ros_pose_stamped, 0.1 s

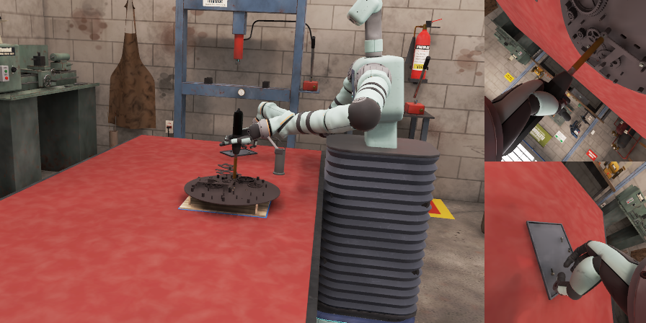R 531 -238 22, -11 2 -99, 97 -22 -11, 6, tips 15 26 91, 15 53 92, 6 36 62. L 501 438 191, 63 76 -15, -73 65 23, 0, tips 14 -58 96, 17 -62 106, 4 -32 101. Base. Camera 215 1853 501, 16 -96 -25, -98 -17 5
right_pose: {position: {x: 0.5314, y: -0.2384, z: 0.0219}, orientation: {x: -0.780, y: -0.623, z: 0.037, w: 0.040}}
right_gripper: {position: 0.0060}
right_thumb: {thumb_x: 0.0149, thumb_y: 0.0260, thumb_z: 0.0906}
right_index: {index_x: 0.0147, index_y: 0.0529, index_z: 0.0916}
right_middle: {middle_x: 0.0055, middle_y: 0.0364, middle_z: 0.0620}
left_pose: {position: {x: 0.5007, y: 0.4382, z: 0.1912}, orientation: {x: -0.240, y: 0.719, z: 0.342, w: 0.555}}
left_gripper: {position: 0.0000}
left_thumb: {thumb_x: 0.0143, thumb_y: -0.0580, thumb_z: 0.0958}
left_index: {index_x: 0.0175, index_y: -0.0620, index_z: 0.1056}
left_middle: {middle_x: 0.0042, middle_y: -0.0316, middle_z: 0.1011}
base: {forward: 0.0000, left: 0.0000, turn_left: 0.000}

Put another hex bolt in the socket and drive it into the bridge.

right_pose: {position: {x: 0.5313, y: -0.2385, z: 0.0220}, orientation: {x: -0.780, y: -0.623, z: 0.037, w: 0.040}}
right_gripper: {position: 0.0059}
right_thumb: {thumb_x: 0.0150, thumb_y: 0.0265, thumb_z: 0.0906}
right_index: {index_x: 0.0146, index_y: 0.0526, index_z: 0.0915}
right_middle: {middle_x: 0.0055, middle_y: 0.0365, middle_z: 0.0616}
left_pose: {position: {x: 0.5003, y: 0.4376, z: 0.1894}, orientation: {x: -0.241, y: 0.721, z: 0.341, w: 0.554}}
left_thumb: {thumb_x: 0.0179, thumb_y: -0.0786, thumb_z: 0.0793}
left_index: {index_x: 0.0170, index_y: -0.0536, index_z: 0.1039}
left_middle: {middle_x: 0.0052, middle_y: -0.0267, middle_z: 0.0982}
